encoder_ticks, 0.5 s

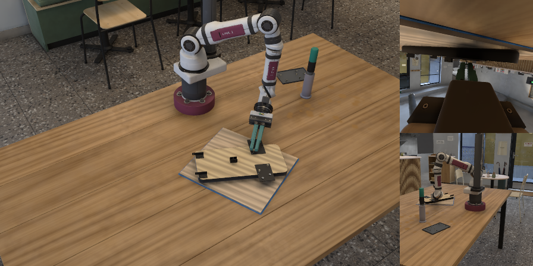R joints -36 60 121 -119 83 -23, 388 0 48, 61 -72 -34, 76 65 -1, 6. Camera 1183 -754 1045, -63 42 -65, 55 83 0
1640,2736,3427,695,2994,1790,6

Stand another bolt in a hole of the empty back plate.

1640,2749,3417,695,2995,1792,0
